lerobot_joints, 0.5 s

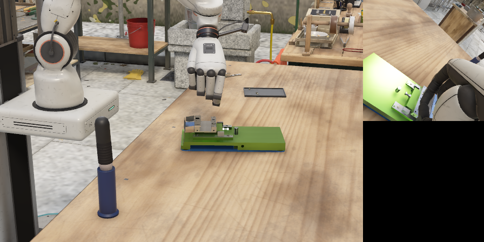R joints -16 11 116 -63 71 95, 558 4 860, 0 0 -100, 28 -96 0, 0, tips 24 58 154, 27 74 156, 10 64 89, -15 61 80, -31 59 72. Torso joints 412. Base. Camera 948 -1615 1415, -27 90 -34, 96 29 0
{"j1.pos": -15.8, "j2.pos": 11.3, "j3.pos": 116.4, "j4.pos": -63.2, "j5.pos": 71.0, "j6.pos": 95.1, "grip.pos": 0, "thumb_x.pos": 24.4, "thumb_y.pos": 58.3, "thumb_z.pos": 154.0, "index_x.pos": 26.6, "index_y.pos": 74.2, "index_z.pos": 156.0, "middle_x.pos": 9.6, "middle_y.pos": 64.0, "middle_z.pos": 88.9, "ring_x.pos": -14.8, "ring_y.pos": 61.0, "ring_z.pos": 79.6, "little_x.pos": -31.3, "little_y.pos": 59.4, "little_z.pos": 72.5, "t1.pos": 411.8, "forward.pos": 0.0, "left.pos": 0.0, "turn_left.pos": 0.0}

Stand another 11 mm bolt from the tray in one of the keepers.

{"j1.pos": -13.8, "j2.pos": 10.5, "j3.pos": 119.5, "j4.pos": -63.7, "j5.pos": 70.8, "j6.pos": 98.5, "grip.pos": 0, "thumb_x.pos": 25.2, "thumb_y.pos": 63.6, "thumb_z.pos": 151.3, "index_x.pos": 27.6, "index_y.pos": 69.9, "index_z.pos": 153.6, "middle_x.pos": 9.6, "middle_y.pos": 64.2, "middle_z.pos": 89.0, "ring_x.pos": -15.1, "ring_y.pos": 61.5, "ring_z.pos": 79.3, "little_x.pos": -30.2, "little_y.pos": 58.6, "little_z.pos": 73.0, "t1.pos": 411.9, "forward.pos": 0.1, "left.pos": 0.1, "turn_left.pos": 0.0}
